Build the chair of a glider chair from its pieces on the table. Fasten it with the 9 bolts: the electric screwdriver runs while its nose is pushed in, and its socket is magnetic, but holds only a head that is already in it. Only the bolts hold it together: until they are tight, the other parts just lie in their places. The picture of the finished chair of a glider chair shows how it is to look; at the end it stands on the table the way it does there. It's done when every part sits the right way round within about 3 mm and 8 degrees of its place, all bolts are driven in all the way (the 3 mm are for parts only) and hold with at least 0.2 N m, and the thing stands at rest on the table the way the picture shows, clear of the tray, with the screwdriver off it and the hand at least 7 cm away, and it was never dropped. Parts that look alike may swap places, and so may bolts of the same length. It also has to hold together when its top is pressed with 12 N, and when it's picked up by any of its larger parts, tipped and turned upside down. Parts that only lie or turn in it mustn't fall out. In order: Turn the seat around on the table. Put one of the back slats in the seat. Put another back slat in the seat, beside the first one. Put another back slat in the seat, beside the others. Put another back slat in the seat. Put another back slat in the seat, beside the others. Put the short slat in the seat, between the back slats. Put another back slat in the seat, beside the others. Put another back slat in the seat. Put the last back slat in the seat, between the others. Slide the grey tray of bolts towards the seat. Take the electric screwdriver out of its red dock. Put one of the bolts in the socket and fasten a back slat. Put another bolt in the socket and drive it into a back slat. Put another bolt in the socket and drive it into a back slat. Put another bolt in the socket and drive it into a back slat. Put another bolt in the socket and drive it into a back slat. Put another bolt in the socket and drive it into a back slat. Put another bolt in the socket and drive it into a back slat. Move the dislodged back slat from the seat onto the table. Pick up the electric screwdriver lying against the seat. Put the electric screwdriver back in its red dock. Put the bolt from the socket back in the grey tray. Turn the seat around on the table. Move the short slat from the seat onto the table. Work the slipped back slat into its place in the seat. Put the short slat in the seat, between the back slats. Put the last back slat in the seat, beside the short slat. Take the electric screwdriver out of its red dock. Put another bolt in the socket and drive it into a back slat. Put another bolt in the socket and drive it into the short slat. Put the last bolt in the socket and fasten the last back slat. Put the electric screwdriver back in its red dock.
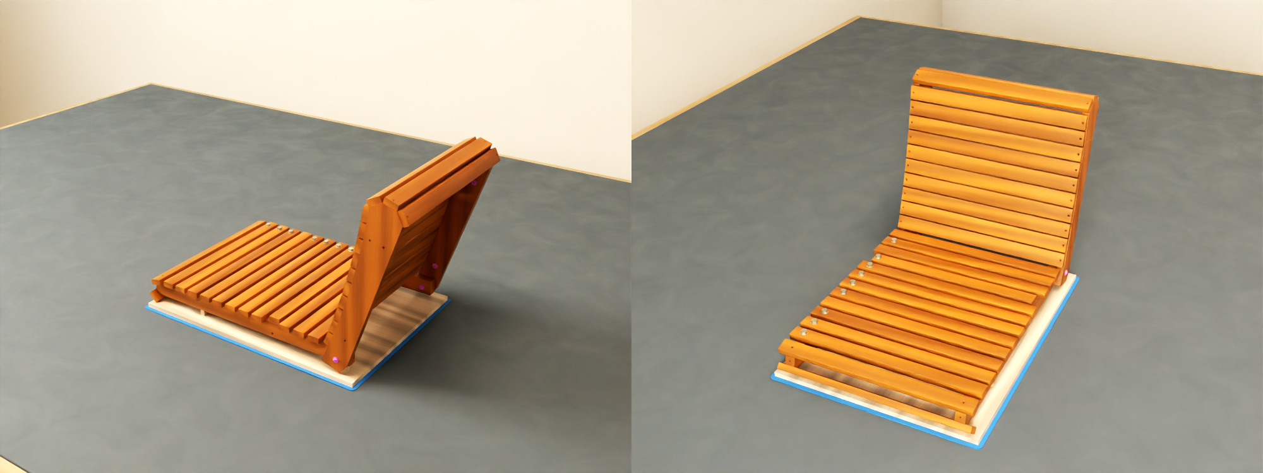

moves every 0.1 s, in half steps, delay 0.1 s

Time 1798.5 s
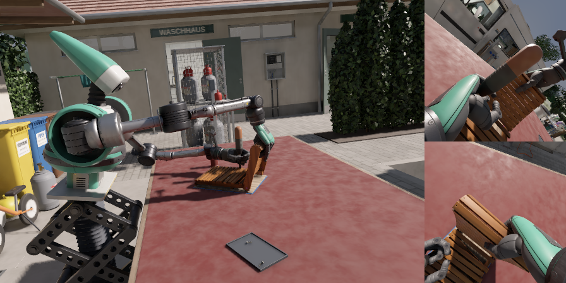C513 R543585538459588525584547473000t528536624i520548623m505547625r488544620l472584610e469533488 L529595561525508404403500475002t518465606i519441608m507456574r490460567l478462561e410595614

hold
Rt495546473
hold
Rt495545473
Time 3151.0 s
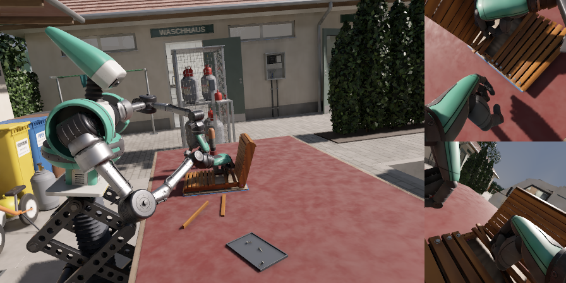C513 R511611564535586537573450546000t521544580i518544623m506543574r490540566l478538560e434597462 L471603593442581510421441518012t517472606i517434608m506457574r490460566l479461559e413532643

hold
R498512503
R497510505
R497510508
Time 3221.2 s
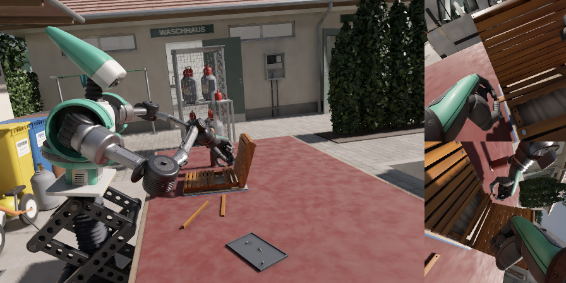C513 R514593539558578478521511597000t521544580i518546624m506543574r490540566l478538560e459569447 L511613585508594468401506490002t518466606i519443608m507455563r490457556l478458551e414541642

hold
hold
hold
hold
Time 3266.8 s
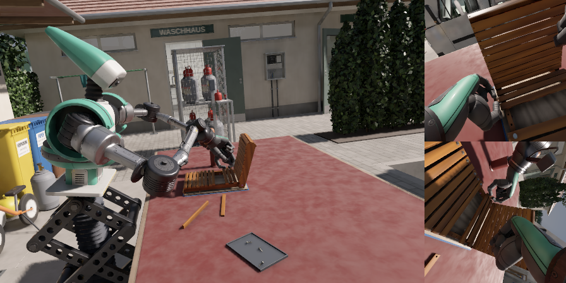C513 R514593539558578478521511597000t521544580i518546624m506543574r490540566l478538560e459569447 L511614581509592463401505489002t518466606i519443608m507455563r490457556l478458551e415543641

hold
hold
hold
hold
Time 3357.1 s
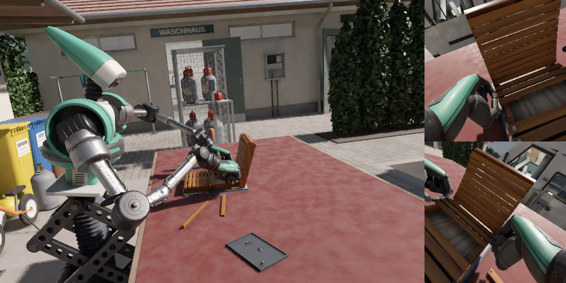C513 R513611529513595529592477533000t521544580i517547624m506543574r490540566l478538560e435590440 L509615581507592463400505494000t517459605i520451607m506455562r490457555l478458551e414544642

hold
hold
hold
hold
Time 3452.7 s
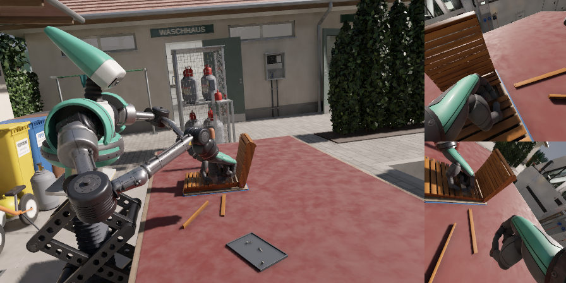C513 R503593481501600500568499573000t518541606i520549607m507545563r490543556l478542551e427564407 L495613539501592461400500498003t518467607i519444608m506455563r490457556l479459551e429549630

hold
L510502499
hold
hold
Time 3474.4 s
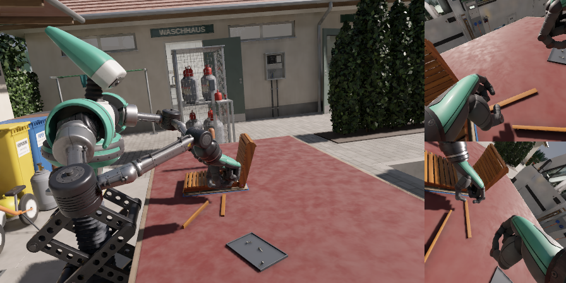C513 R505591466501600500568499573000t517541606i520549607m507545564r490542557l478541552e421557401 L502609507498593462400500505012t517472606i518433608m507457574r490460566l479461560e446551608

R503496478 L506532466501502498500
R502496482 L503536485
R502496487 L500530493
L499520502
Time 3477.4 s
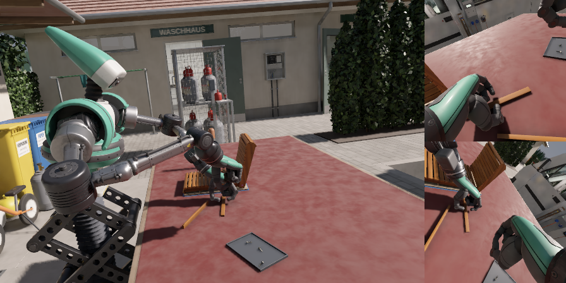C513 R505590461501600500568499573000t517541606i520549607m507545564r490542557l478541552e419554399 L503619501498593462400500506012t517472606i518433608m507457574r490460566l479461560e448557599

L498510499
L498508499
L500506500
L500504500
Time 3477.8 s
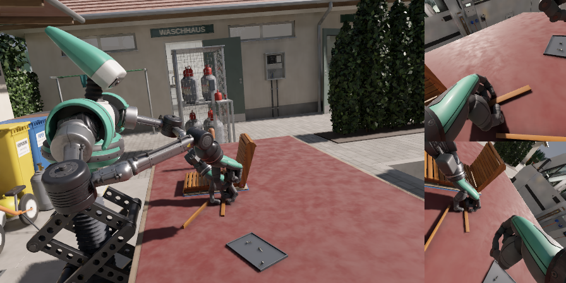C513 R505590461501600500568499573000t517541606i520549607m507545564r490542557l478541552e419554399 L503621501497593462400500506012t517472606i518433608m507457574r490460566l479461560e448558598

L500504500
L500504500
hold
L499502502
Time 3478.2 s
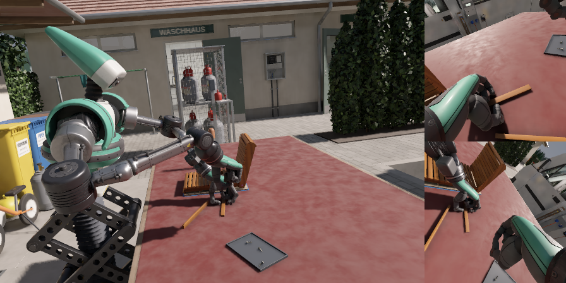C513 R505590461501600500568499573000t517541606i520549607m507545564r490542557l478541552e419554399 L503622501497593462400500506012t517472606i518433608m507457574r490460566l479461560e448558598

L498502499
L500504500
L500500500
hold
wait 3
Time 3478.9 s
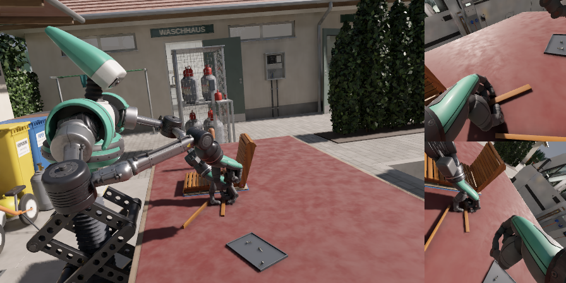C513 R505590461501600500568499573000t517541606i520549607m507545564r490542557l478541552e419554399 L503622501497593462400500506012t518472606i518434608m507457574r490460566l479461560e448559598

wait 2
L498498499t499501500
L498496499t499500500
Lt500495500i500505500
L500496500
hold
Li500505500
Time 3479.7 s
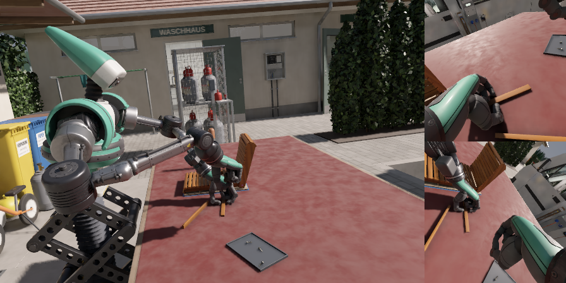C513 R505590461501600500568499573000t517541606i520549607m507545564r490542557l478541552e419554399 L503622501497593462400500506008t517469606i518437608m507457574r490460566l479461560e448558598

Lt500499500i501505500
Lt500499500i501505500
Lt500497500i501505500
Lt500497500i500505500
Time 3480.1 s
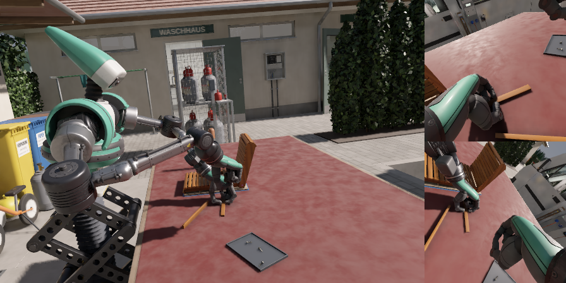C513 R505590461501600500568499573000t517541606i520549607m507545564r490542557l478541552e419554399 L503621501497593462400500506002t517467606i519443608m507457574r490460566l479461560e448558598

Lt500500499i500501499
Lt500498498i500503497m500500497r500500498l500500498
Lr500500497
Lt501496498i501504498m500500497l501500497
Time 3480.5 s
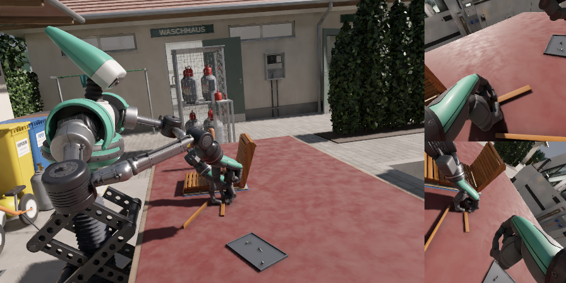C513 R505590461501600500568499573000t517541606i520549607m507545564r490542557l478541552e419554399 L503621501497593462400500506002t517467606i518443608m507457574r490460566l479461560e448558598

Lm500500497r500500497
Lm500500497r500500497l500500497
Lt500497499m500500497
Lm500500497r500499498
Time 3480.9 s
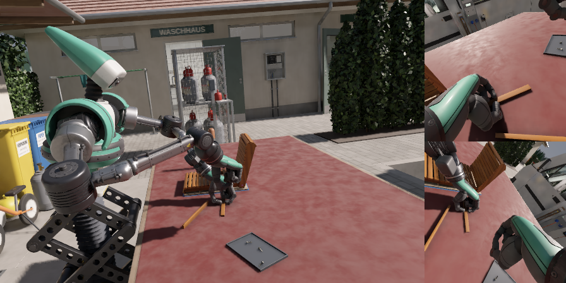C513 R505590461501600500568499573000t517541606i520549607m507545564r490542557l478541552e419554399 L503621501497593462400500506002t518466606i519443608m507457570r490460562l479461556e448558598

Lm500499498r500499498l500499499
Ll500499499
Ll500499499
hold
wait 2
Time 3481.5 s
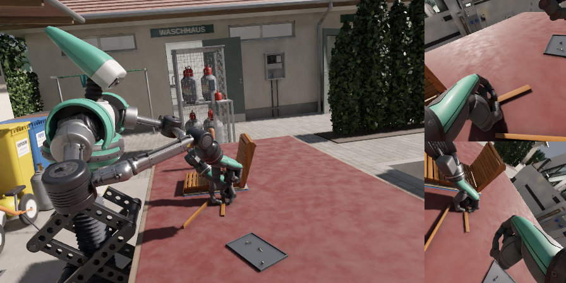C513 R505590461501600500568499573000t517541606i520549607m507545564r490542557l478541552e419554399 L503621501497593462400500506002t518466607i519443608m507456567r490459559l479460554e448558598

L500490500
L500472500
L501448506
L500432512
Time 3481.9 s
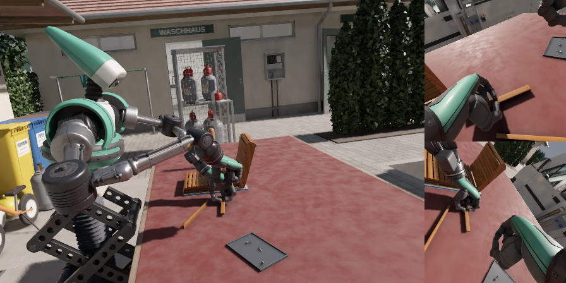C513 R506590461501600500568499573000t517541606i520549607m507545564r490542557l478541552e419554399 L503618501497593462400500506002t518467607i519443608m507456567r490459559l479460554e448558599

L499420528e500456533
L495414547503498499500
L494420570503496499500
L494434587503496499500e471458574
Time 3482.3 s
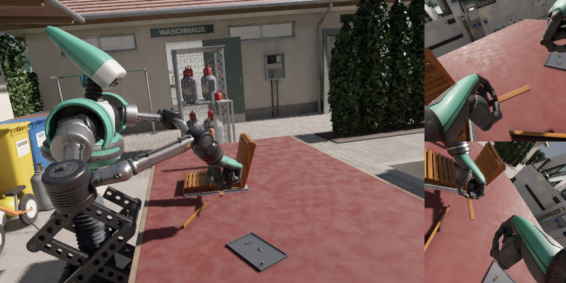C513 R506590461501600500568499573000t517541606i520549607m507545564r490542557l478541552e419554399 L502602507499593463400501505002t518467607i519443608m507456567r490459559l479460554e448550605

L494452601503496502500
L492464607503496502500
L490478610504494501500
L490490610504494501500e437482571
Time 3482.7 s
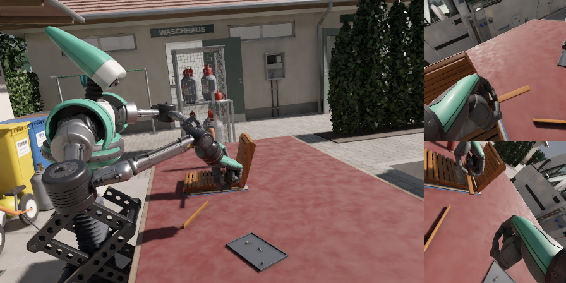C513 R506590461501600500568499573000t517541606i520549607m507545564r490542557l478541552e419554399 L501593527500594465400500502002t518467607i519443608m507456567r490459559l479460554e440543620

L491504604504494501500
L495516599
L498536583502496501500
L505548565502496501500
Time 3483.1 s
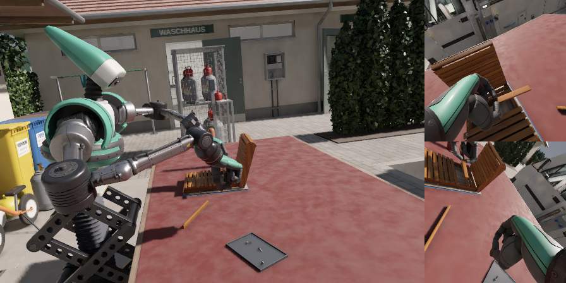C513 R505590461501600500568499573000t517541606i520549607m507545564r490542557l478541552e419554400 L500594548501594467400501498002t518467607i519443608m507456567r490459559l479460554e428541633

L509554542e486510510
L512552522
L515542510
L515532503503500499500
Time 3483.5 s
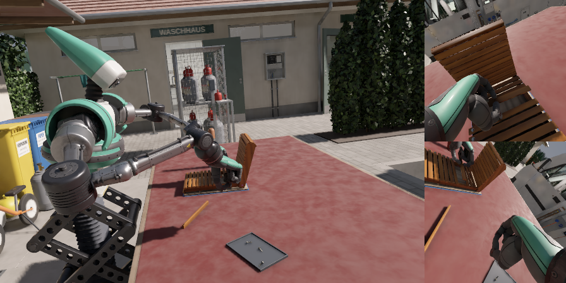C513 R505591461501600500568499573000t517541606i520549607m507545564r490542557l478541552e419554399 L502605556501595467400500497002t518467607i519443608m507456567r490459559l479460554e423543636

L511520502
hold
L500502500
hold
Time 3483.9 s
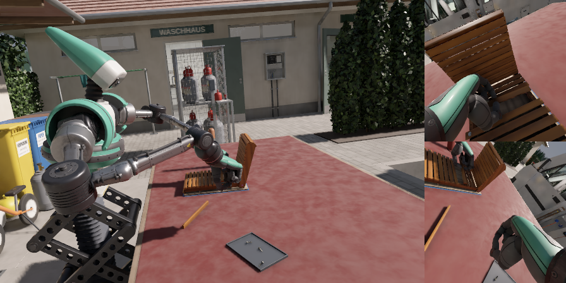C513 R505590461501600500568499573000t517541606i520549607m507545564r490542557l478541552e419554399 L503609556501595469400500497002t518467607i519443608m507456567r490459559l479460554e424545635

hold
hold
hold
Lt500496498
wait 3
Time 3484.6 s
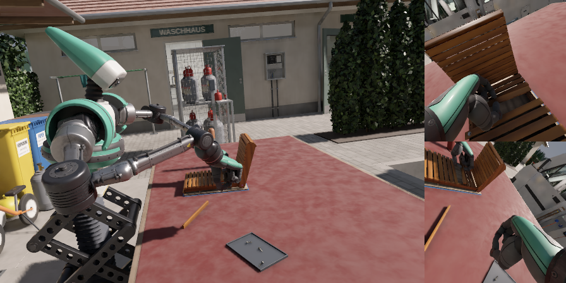C513 R505590461501600500568499573000t517541606i520549607m507545564r490542557l478541552e419554399 L503609556501595469400500497002t517467607i519443608m507456567r490459559l479460554e424546635

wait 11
Li500504499
hold
L500500500497500501500
L500506500494498498500i501504498
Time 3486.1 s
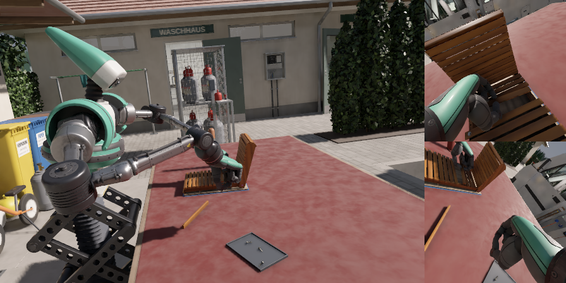C513 R505590461501600500568499573000t517541606i520549607m507545564r490542557l478541552e419554399 L503609556501595469400500497002t517467607i518443609m507456567r490459559l479460554e424546635

L501510503489498498500
L499512502
L500510500
L498510499
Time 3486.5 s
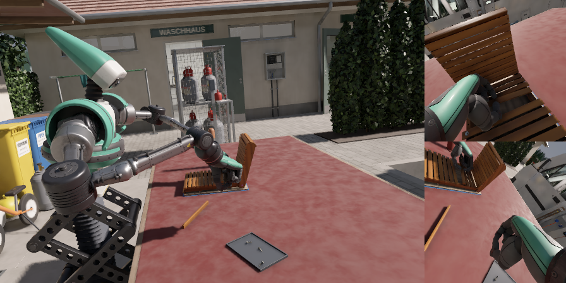C513 R505590461501600500568499573000t517541606i520549607m507545564r490542557l478541552e419554399 L504610556502593464400501496002t517466607i519443609m507456567r490459559l479460554e423547636

L500506500
L500504500
L500502500
L500502500501500498500
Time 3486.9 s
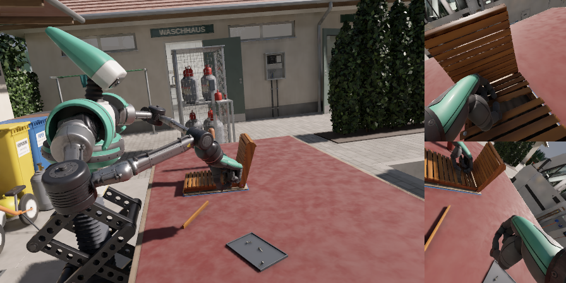C513 R505590461501600500568499573000t517541606i520549607m507545564r490542557l478541552e419554399 L503612556502593464400501496002t517466607i519443609m507456567r490459559l479460554e423548636

L500500500503500499500
hold
hold
hold
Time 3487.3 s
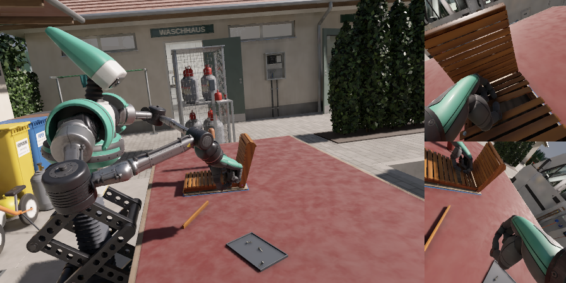C513 R505590461501600500568499573000t517541606i520549607m507545564r490542557l478541552e419554399 L504612556503594465400501496002t517466607i519443609m507456567r490459559l479460554e423548635

hold
hold
hold
hold
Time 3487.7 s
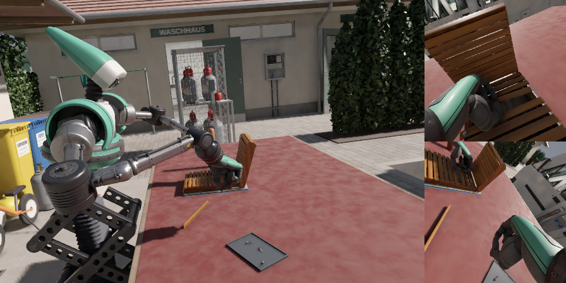C513 R505590461501600500568499573000t517541606i520549607m507545564r490542557l478541552e419554399 L504612556503594465400501496002t517466607i519443609m507456567r490459559l479460554e423548635

hold
Li501504497
hold
hold
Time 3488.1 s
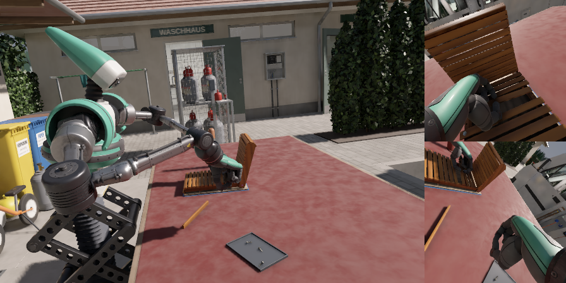C513 R505590461501600500568499573000t517541606i520549607m507545564r490542557l478541552e419554399 L504612556503594465400501496002t517467607i519443609m507456567r490459559l479460554e423548635

Li500504498
Lt501497498
hold
hold
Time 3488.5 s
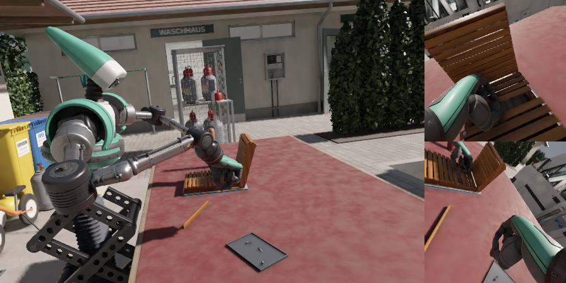C513 R505590461501600500568499573000t517541606i520549607m507545564r490542557l478541552e419554399 L504612556503594465400501496002t517467607i518443609m507456567r490459559l479460554e423548635

hold
hold
Lt500497498
hold
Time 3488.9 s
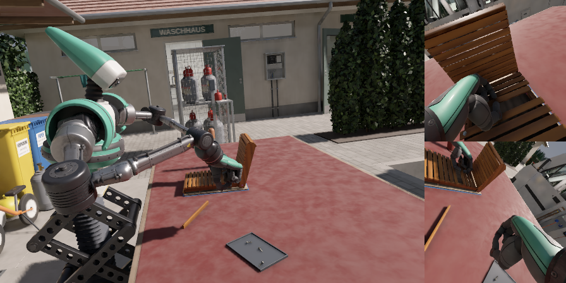C513 R505590461501600500568499573000t517541606i520549607m507545564r490542557l478541552e419554399 L504612556503594465400501496002t518467607i518443609m507456567r490459559l479460554e423548635

hold
hold
hold
L500500500500498500500
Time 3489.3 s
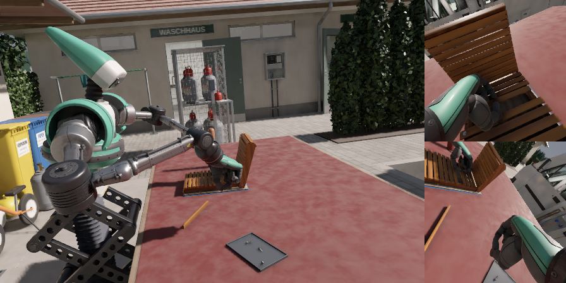C513 R505590461501600500568499573000t517541606i520549607m507545564r490542557l478541552e419554399 L504612556503594465400501496002t517467607i518443609m507456567r490459559l479460554e423548635

L499500502500496500500
L499498502500494500500
L497498501500494500500
L498500499500494500500
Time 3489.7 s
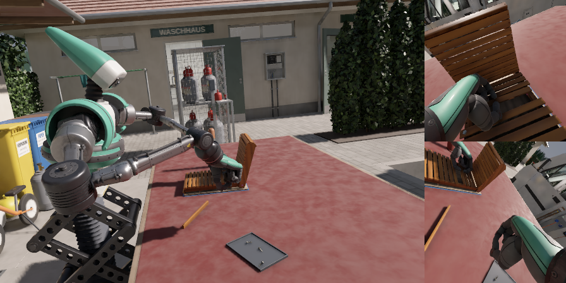C513 R505590461501600500568499573000t517541606i520549607m507545564r490542557l478541552e419554399 L504612556504594465400501493002t518467607i518443609m507456567r490459559l479460554e423548635

L498502499502496501500
hold
L500500500503500499500
L500500500503500499500
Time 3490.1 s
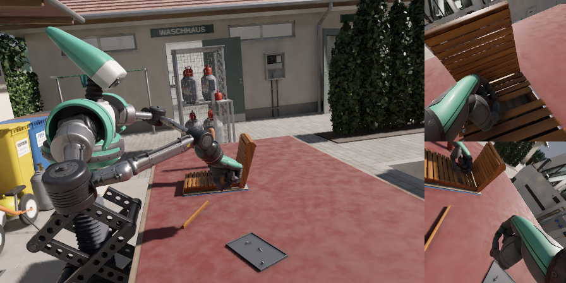C513 R505590461501600500568499573000t517541606i520549607m507545564r490542557l478541552e419554399 L503612556504594466400501491002t517467607i518443609m507456567r490459559l479460554e424549635

hold
L500498500
hold
hold
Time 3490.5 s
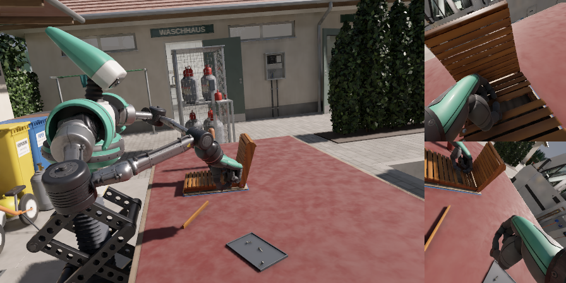C513 R505590461501600500568499573000t517541606i520549607m507545564r490542557l478541552e419554399 L503612556504594467400501491002t517467607i518443609m507456567r490459559l479460554e424549635

hold
hold
hold
hold
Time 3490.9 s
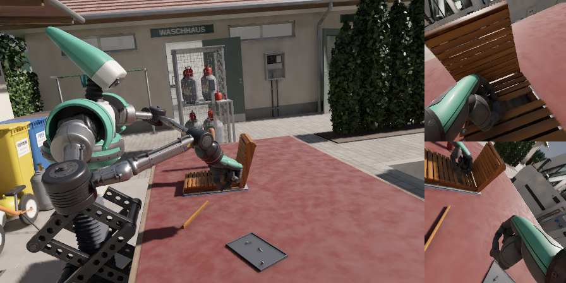C513 R505590461501600500568499573000t517541606i520549607m507545564r490542557l478541552e419554399 L503612556504594467400501491002t517467607i518443609m507456567r490459559l479460554e424548635

hold
hold
hold
hold
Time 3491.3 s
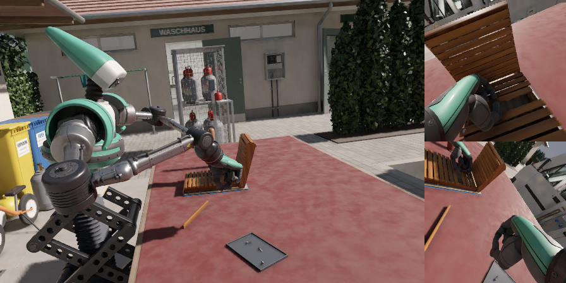C513 R505590461501600500568499573000t517541606i520549607m507545564r490542557l478541552e419554399 L503612556504594467400501491002t517467607i518443609m507456567r490459559l479460554e424548635

hold
hold
Li501505497
hold
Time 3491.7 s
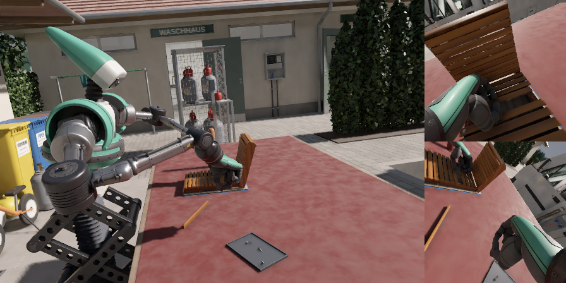C513 R505590461501600500568499573000t517541606i520549607m507545564r490542557l478541552e419554399 L503612556504594467400501491002t517467607i518443609m507456567r490459559l479460554e424548635

hold
hold
hold
hold
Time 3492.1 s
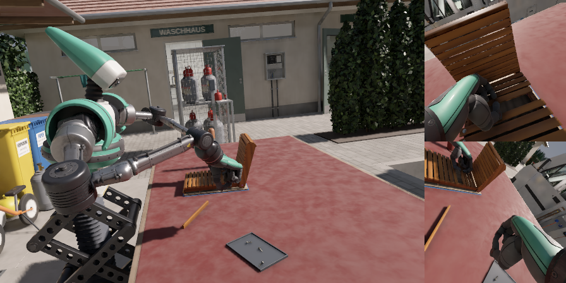C513 R505590461501600500568499573000t517541606i520549607m507545564r490542557l478541552e419554399 L503612556504594467400501491002t517467607i518443608m507456567r490459559l479460554e424548635

hold
hold
Lt500499499i501502499
Lt500501500i500499500
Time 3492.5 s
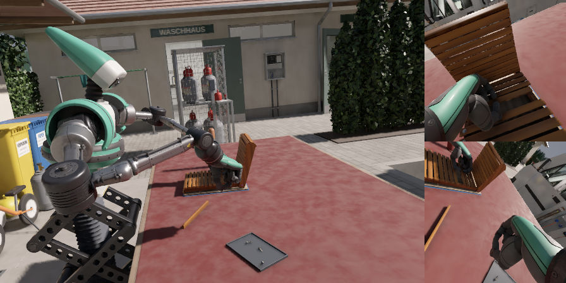C513 R505590461501600500568499573000t517541606i520549607m507545564r490542557l478541552e419554399 L503612556504594467400501491002t517467607i518443608m507456567r490459559l479460554e424548635

hold
Lt500502500i499498500
Lt500502500i499495500m500500502r500500502l500500502
Lt500501500m500502504r500501504l500501503
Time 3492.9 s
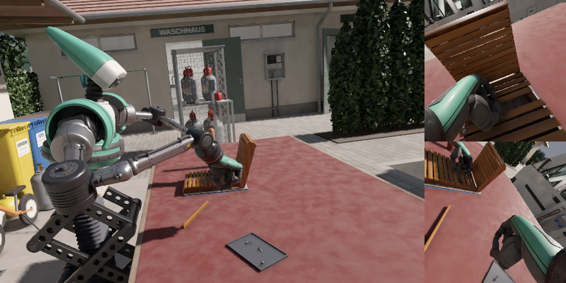C513 R505590461501600500568499573000t517541606i520549607m507545564r490542557l478541552e419554399 L503612556504594467400501491004t517468607i518442608m507456567r490459559l479460554e424548635

Lm500501504r500501504l500502503
Lt500499500m500500505r500501504l500501503
Lr500500503l500500503
hold
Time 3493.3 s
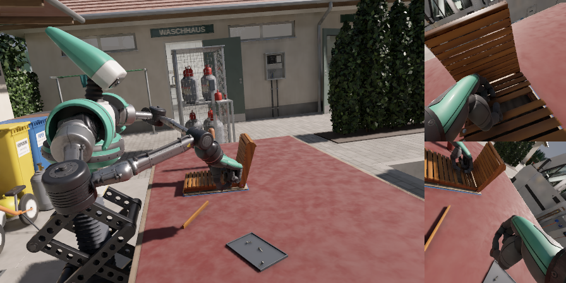C513 R505590461501600500568499573000t517541606i520549607m507545564r490542557l478541552e419554399 L503612556504594467400501491006t517468607i518438609m507457572r490460564l479461558e424548635

Li500501499m499500501
hold
Lm500500501
Lm500500501
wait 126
R495494504499496502500 L497496501
R490484508496488502500 L493488500
